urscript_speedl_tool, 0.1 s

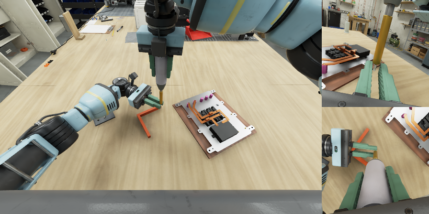R 1 231 316, 0 100 1, 99 0 -16, 36. L -6 391 319, 87 1 -50, -50 1 -87, 12. Base. Head 0 52. Camera 503, 0 79 61, 100 0 0

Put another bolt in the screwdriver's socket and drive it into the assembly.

speedl(in_tool([0.000, 0.000, 0.000, 0.00, 0.00, 0.00]), a=5) # right
rq_move(210) # right
speedl(in_tool([-0.010, 0.005, -0.067, 0.00, -0.05, -0.03]), a=5) # left
rq_move(214) # left
set_base([0.000, 0.000, 0.00])
set_head([0.00, 0.00])
